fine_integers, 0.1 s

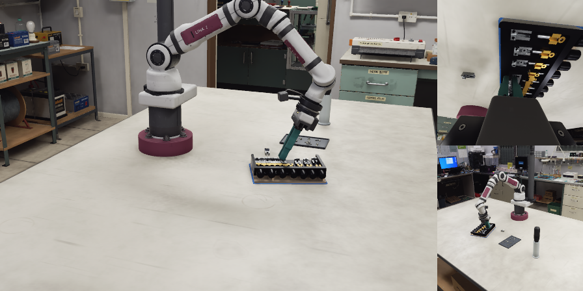R 381 -29 40, -38 -15 -91, 36 -93 0, 6. Camera 661 -1350 532, -32 89 -33, 94 34 1
38110,-2918,3973,29457,5548,-6272,627

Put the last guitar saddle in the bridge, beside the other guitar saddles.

38110,-2918,3983,29457,5546,-6273,2127
